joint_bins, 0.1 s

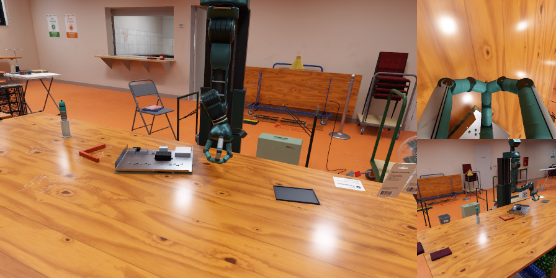R joints -2 -9 126 30 -111 56, 386 55 82, 51 -3 -86, 56 -75 35, 0, tips 0 -9 136, 7 4 135, -7 4 136. Torso joints 686. Base. Camera 1263 180 494, -93 -17 -34, -19 98 5

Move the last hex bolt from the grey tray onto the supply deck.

136 129 129 133 129 149 0 128 128 128 128 128 128 128 128 128 128 128 128 128
